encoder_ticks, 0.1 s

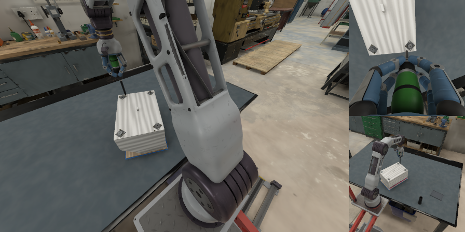R joints 2 28 81 0 70 -63, 907 -19 294, 1 1 -100, 49 87 2, 4, tips 18 -10 145, 18 10 145, -18 12 145, -18 -11 145. Torso joints 357. Base. Camera 291 138 570, 53 -45 -72, -65 -76 0
2071,2372,2966,2053,2847,1333,4,18,-10,145,18,10,145,-18,12,145,-18,-11,145,357,0,0,2048

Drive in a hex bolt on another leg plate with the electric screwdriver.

2071,2374,2971,2052,2840,1334,0,15,15,129,24,-26,120,-12,-26,118,-12,27,118,357,0,0,2048
